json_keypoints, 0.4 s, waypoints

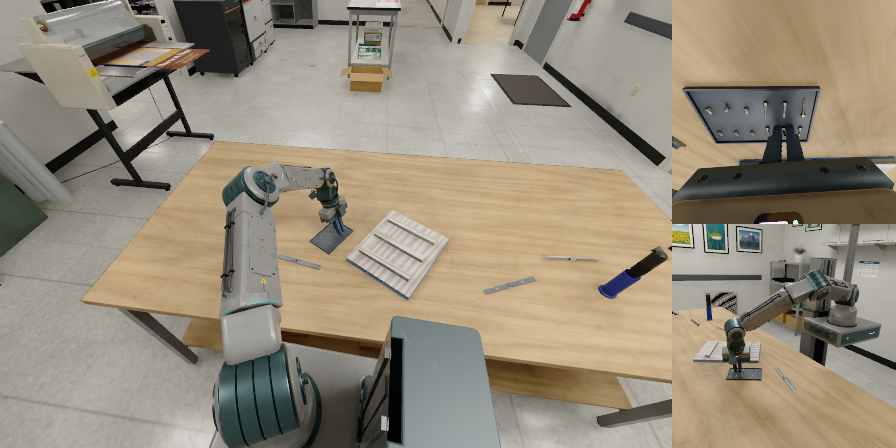R 41 -612 18, -31 14 -94, -41 -91 -1, 6. Base. Head -80 47. Camera -63 71 787, 12 -67 -73, -98 -17 0
{"arm": {"points": [78.9, -629.7, 131.1, 46.7, -600.5, 18.5, 36.2, -624.4, 18.3]}, "base": [0.0, 0.0, 0.000], "head": [-1.395, 0.816]}

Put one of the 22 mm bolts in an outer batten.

{"arm": {"points": [72.7, -627.9, 156.9, 39.1, -603.9, 43.8, 30.4, -622.2, 44.3]}, "base": [0.2, 0.0, 0.000]}
